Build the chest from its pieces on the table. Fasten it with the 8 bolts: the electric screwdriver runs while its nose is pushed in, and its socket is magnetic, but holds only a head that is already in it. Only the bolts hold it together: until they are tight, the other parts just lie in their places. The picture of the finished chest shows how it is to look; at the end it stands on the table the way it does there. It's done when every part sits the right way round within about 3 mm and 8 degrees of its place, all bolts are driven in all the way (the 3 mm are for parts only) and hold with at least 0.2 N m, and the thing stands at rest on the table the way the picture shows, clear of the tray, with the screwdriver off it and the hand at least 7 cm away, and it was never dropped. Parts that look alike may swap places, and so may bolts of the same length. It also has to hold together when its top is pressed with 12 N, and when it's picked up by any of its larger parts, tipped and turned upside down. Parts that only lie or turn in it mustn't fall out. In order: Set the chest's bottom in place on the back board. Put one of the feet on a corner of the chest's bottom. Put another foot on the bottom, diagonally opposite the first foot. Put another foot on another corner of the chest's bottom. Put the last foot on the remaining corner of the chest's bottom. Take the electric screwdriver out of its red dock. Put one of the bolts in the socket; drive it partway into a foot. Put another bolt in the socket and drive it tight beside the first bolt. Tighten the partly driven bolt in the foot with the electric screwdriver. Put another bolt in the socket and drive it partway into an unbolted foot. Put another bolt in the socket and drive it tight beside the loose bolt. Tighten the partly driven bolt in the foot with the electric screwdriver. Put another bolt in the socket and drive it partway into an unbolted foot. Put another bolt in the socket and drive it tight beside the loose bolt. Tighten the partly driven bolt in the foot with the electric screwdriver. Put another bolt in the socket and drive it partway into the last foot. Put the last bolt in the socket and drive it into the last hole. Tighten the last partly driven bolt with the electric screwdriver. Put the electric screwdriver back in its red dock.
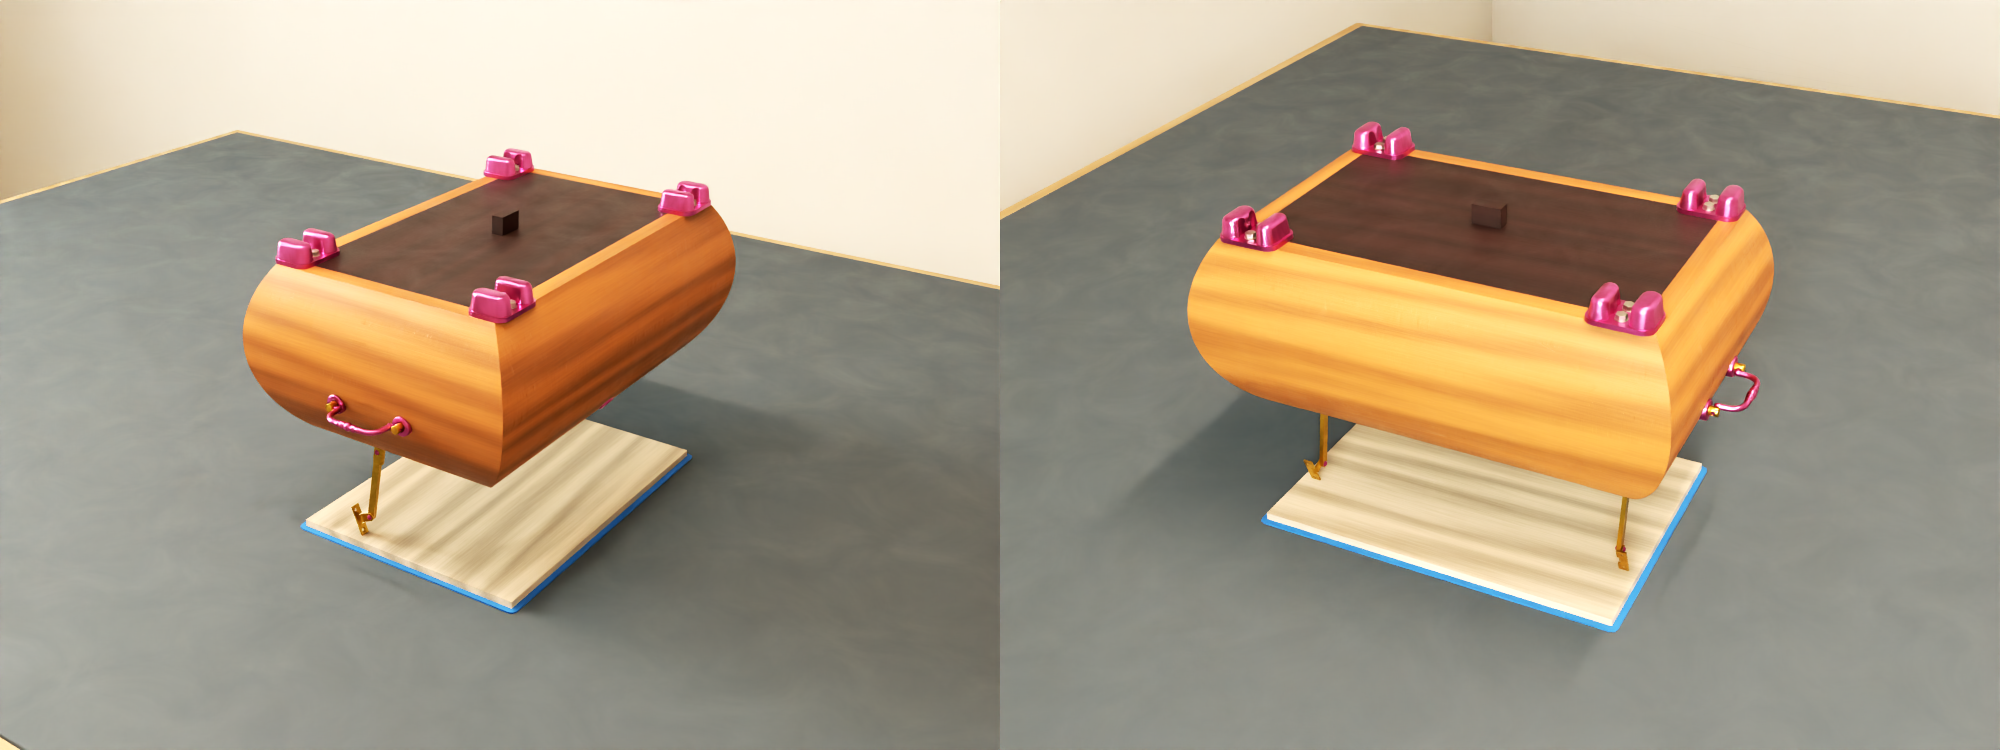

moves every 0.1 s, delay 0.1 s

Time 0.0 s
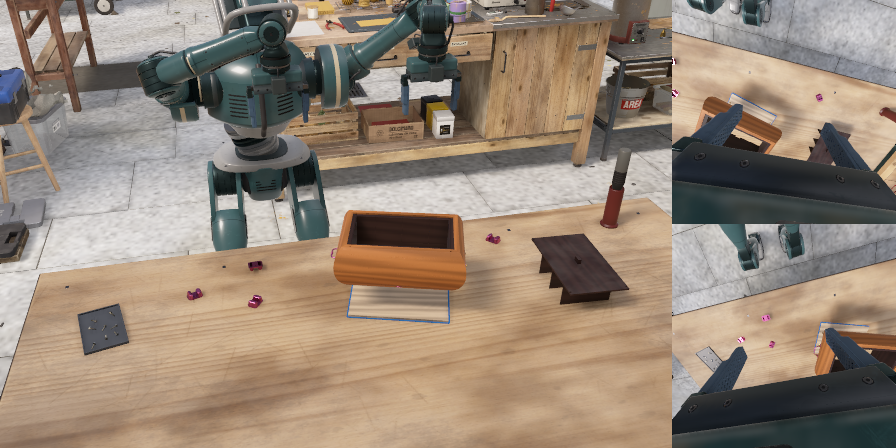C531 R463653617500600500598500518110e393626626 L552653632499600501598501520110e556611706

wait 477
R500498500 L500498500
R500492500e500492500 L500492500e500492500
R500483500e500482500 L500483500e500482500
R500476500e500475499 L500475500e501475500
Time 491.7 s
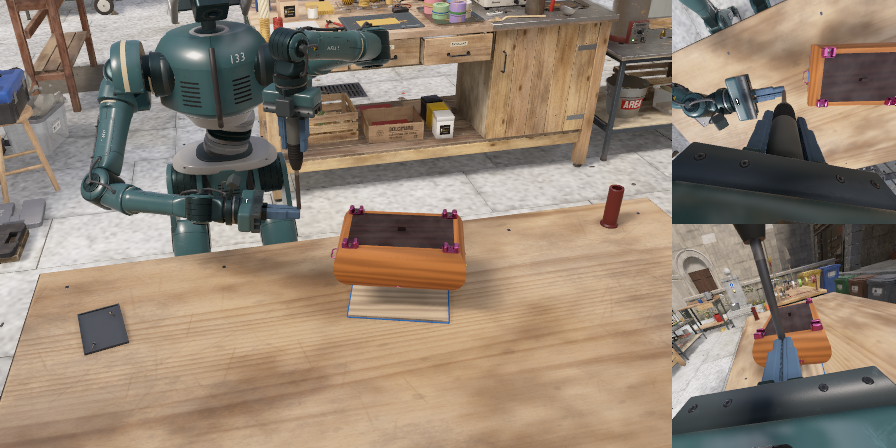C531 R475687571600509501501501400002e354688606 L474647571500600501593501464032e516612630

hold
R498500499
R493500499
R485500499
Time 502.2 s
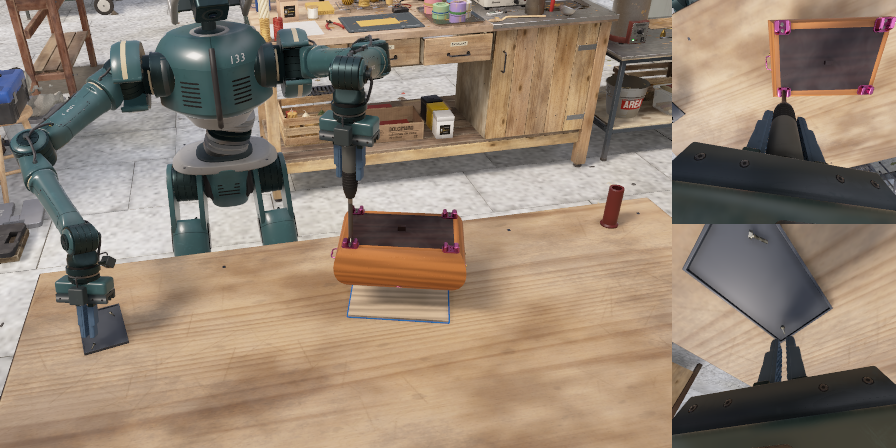C531 R360737529498596471600500491008e320660603 L502657555499600501593501464032e516619628

hold
L499500500
hold
L500500500
L501500500
L501501500
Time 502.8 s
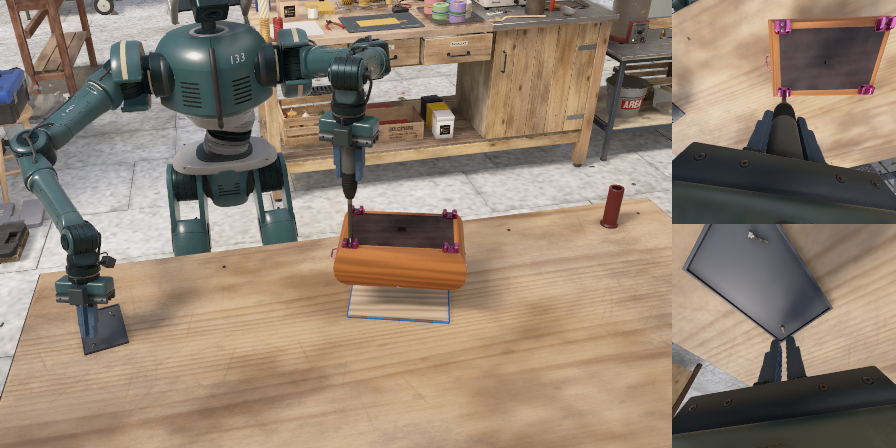C531 R360737529498596471600500491008e320660603 L502657555499600501593501464032e516619628

L500501500
L500501500
L500501500
L500501500
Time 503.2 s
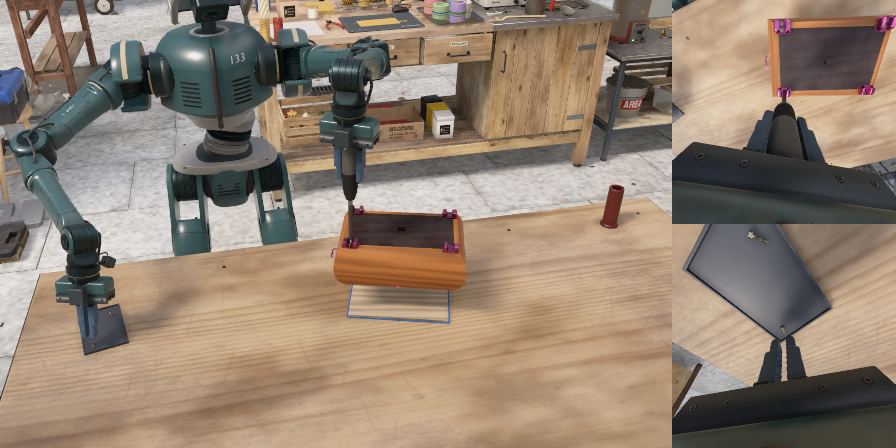C531 R360737529498596471600500491008e320660603 L502658555499600501593501464032e516619628

hold
hold
hold
hold
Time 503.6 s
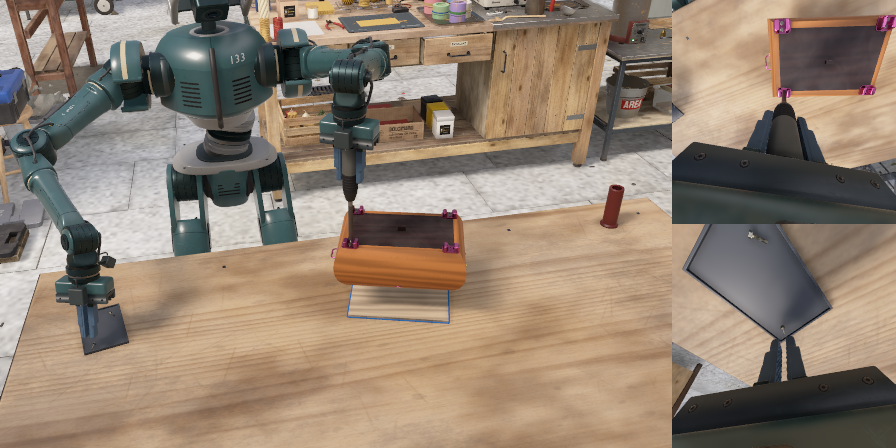C531 R360737529498596471600500491008e320660603 L503658555499600501593501464032e516619628

hold
hold
hold
hold
